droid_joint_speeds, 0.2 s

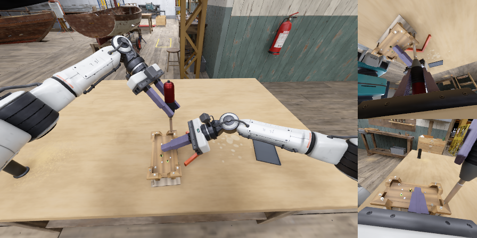R joints 64 39 -84 95 -53 39 -70, 446 42 847, -5 89 -46, 100 5 0, 0. L joints 84 15 -68 49 -61 97 99, 522 6 980, -36 -63 -69, 87 -50 0, 36. Torso joints 302. Base. Camera 152 -3 1276, 73 -2 -68, -3 -100 0

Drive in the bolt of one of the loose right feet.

[0.00, 0.00, 0.00, 0.00, 0.00, 0.00, 0.00, 1.00, 0.00, 0.01, 0.00, -0.01, 0.00, 0.01, -0.02, 1.00, 0.000, 0.000, 0.000, 0.00]
